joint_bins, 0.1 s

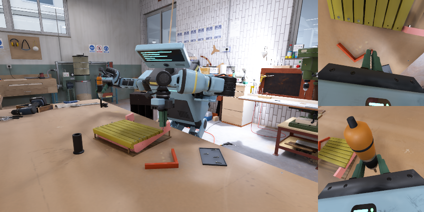R joints 96 85 -38 131 -98 57 25, 513 -322 987, 75 34 -57, 42 -91 1, 35. L joints 136 42 -90 91 -88 96 -49, 589 253 888, 9 6 -99, -99 13 -8, 6. Torso joints 268. Base. Camera 1240 719 1153, -78 -59 -22, -60 80 0

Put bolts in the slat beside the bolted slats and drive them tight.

129 127 130 127 129 131 128 0 131 114 124 122 123 135 128 0 125 128 128 128
